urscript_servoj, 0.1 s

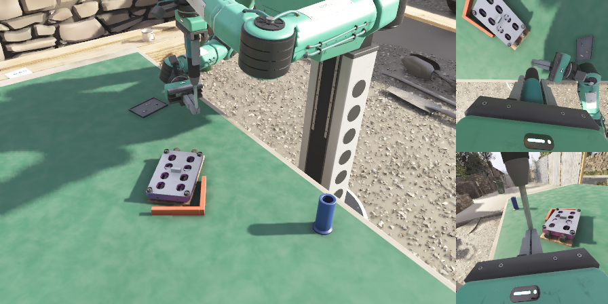R joints -6 30 -18 117 -81 55 -72, 417 -79 865, 17 97 -16, 99 -17 0, 1. L joints 89 10 -83 110 91 -96 -89, 422 -69 1037, -1 0 -100, -16 -99 0, 34. Torso joints 649. Base. Camera 975 887 1527, -46 -66 -59, -82 57 0
servoj([-0.1082, 0.5287, -0.3151, 2.0383, -1.4202, 0.9616, -1.2615]) # right
rq_move(252) # right
servoj([1.5507, 0.1671, -1.4525, 1.9248, 1.5919, -1.6824, -1.5506]) # left
rq_move(177) # left
set_torso([0.649])
set_base([0.000, 0.000, 0.0000])

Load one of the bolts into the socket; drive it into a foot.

servoj([-0.1072, 0.5305, -0.3170, 2.0371, -1.4238, 0.9619, -1.2579]) # right
rq_move(222) # right
servoj([1.5546, 0.1658, -1.4511, 1.9253, 1.5930, -1.6857, -1.5491]) # left
rq_move(199) # left
set_base([0.000, 0.000, 0.0001])
